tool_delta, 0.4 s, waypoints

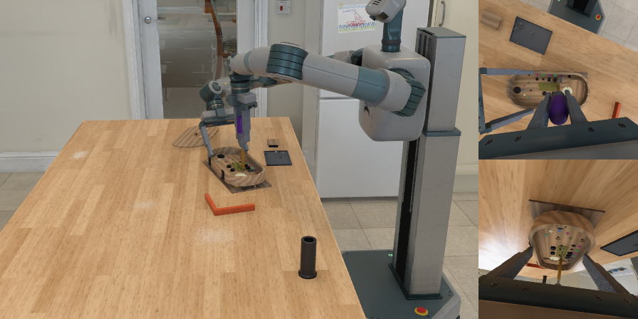R -47 734 1979, 26 70 -66, 93 0 37, 127. L 7 649 1891, 4 100 3, 53 0 -85, 34. Base. Camera 1562, 0 36 93, 100 1 0

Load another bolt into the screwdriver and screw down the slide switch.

R493501486500500500501 L502501444500500500490 B500500500
